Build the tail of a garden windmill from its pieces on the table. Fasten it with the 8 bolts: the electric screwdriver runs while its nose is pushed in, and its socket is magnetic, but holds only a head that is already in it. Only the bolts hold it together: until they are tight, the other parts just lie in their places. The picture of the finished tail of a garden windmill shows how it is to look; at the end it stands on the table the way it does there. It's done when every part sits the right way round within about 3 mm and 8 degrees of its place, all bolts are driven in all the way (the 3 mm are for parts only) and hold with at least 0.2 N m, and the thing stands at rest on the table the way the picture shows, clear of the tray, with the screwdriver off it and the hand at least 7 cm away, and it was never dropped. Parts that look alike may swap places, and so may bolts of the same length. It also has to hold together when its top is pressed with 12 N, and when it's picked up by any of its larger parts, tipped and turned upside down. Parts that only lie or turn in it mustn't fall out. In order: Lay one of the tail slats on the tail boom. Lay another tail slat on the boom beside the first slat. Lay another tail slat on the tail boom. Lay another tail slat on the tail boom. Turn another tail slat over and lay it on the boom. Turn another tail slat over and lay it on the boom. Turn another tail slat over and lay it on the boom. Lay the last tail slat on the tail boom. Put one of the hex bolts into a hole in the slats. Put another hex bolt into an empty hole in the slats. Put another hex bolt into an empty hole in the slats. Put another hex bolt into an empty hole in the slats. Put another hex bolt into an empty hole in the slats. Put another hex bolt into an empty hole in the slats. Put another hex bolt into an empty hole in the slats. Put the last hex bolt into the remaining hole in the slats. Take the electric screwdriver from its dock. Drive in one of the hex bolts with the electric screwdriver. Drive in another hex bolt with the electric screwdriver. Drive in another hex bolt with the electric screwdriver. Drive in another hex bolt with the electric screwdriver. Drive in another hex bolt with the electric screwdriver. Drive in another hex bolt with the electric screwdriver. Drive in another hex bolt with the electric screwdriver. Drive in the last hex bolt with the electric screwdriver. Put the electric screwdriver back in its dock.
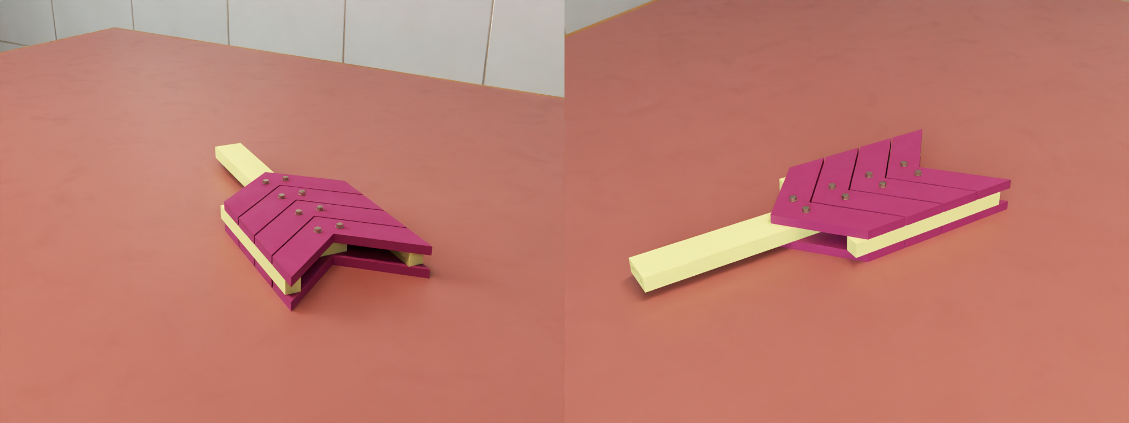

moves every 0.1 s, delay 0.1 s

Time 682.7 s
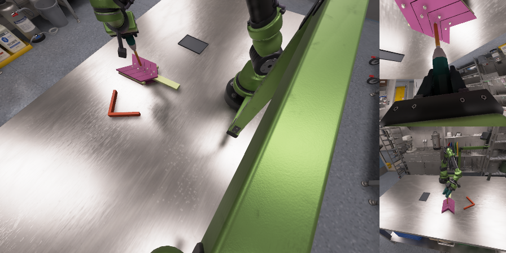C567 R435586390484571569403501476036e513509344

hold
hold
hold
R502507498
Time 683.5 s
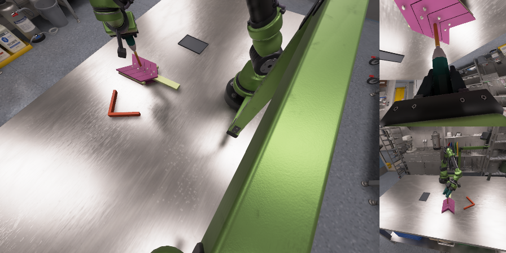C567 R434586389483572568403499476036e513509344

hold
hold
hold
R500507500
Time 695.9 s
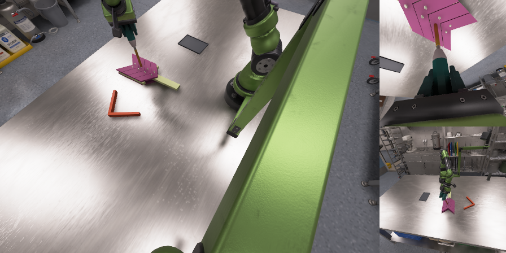C567 R432591400490591541403500476035e509513358

R498498506494500499500
R500492500499500500500
R501487494504500501500
R501484489509500502500
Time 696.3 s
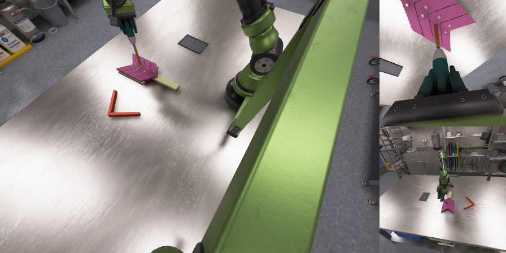C567 R432590403492594532403500476035e508516362

R501485483513500503500
R502488478515500503500
R501491475516500504500
R501492474517500504500
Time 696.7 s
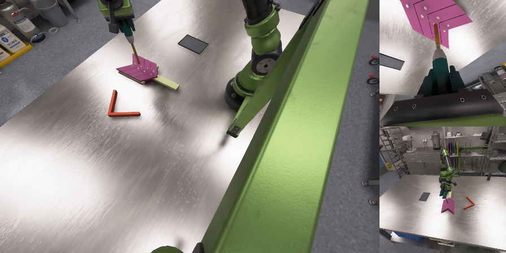C567 R432585396488587548403500476035e512511353

R501494477514500503500
R501497482511500502500
R501500489506501501500
R500501494
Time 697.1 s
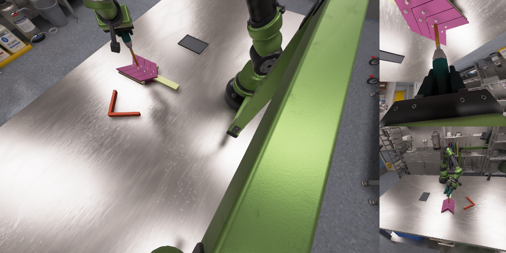C567 R432582387484574565403500476035e513509344

R500501497
hold
hold
hold
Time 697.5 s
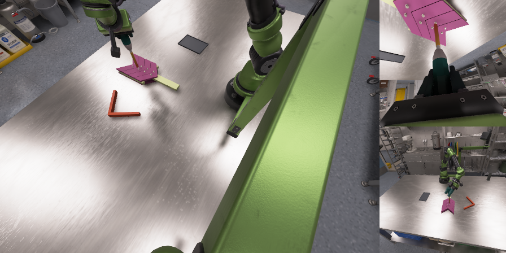C567 R432583385484573567403500477035e513510343

hold
hold
hold
hold
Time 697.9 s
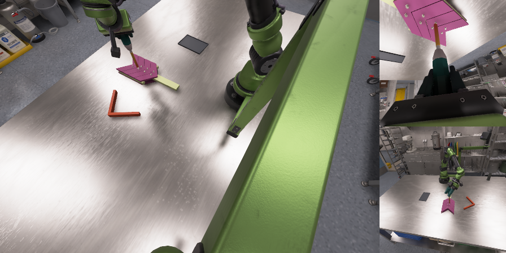C567 R433583385484573567403500477035e513510343

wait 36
R500500500
R500502500
R500504500
R500505499
R500504499
R500504500
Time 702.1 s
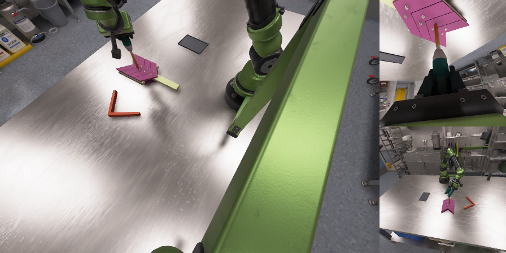C567 R432584385484573567403500477035e512510342

R500504500
R500506499
R500506499
R500506499
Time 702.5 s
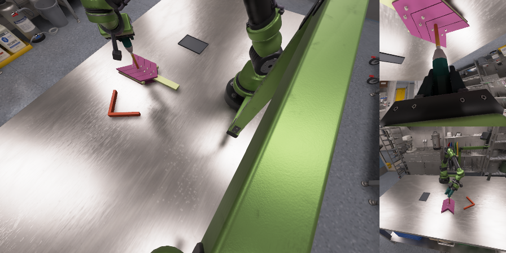C567 R432585385484573567403500477035e512510342

hold
hold
R503506499
R502506498
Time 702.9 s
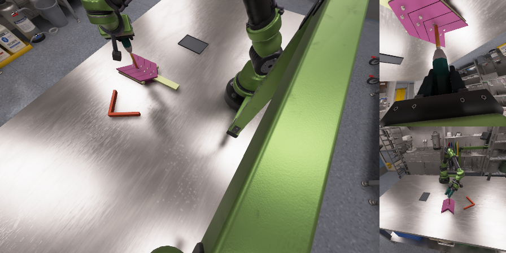C567 R432586385483572568403499477035e511511342

hold
R500506498
hold
hold
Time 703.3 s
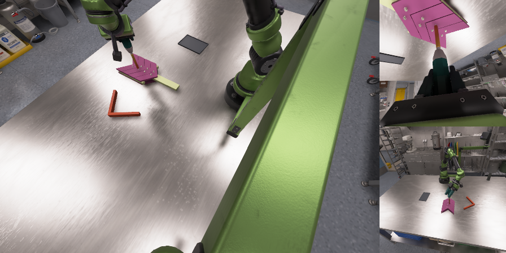C567 R432586385484572567403500477035e511511342

R500505500
hold
hold
hold
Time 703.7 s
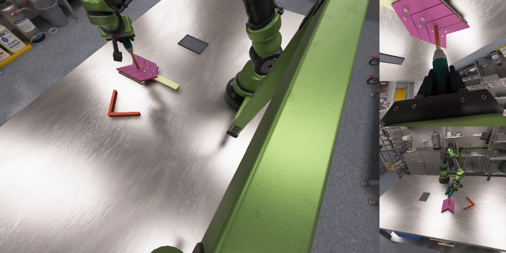C567 R432586385484573567403500477035e511511342

hold
hold
R500505500
hold
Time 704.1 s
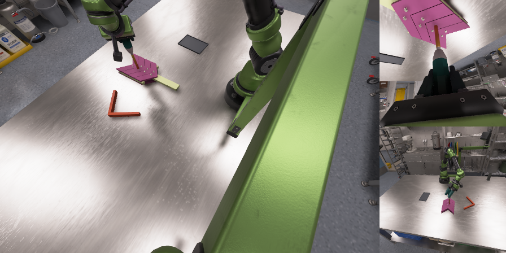C567 R432586385484573567403500476035e511511342

hold
hold
hold
R500504499
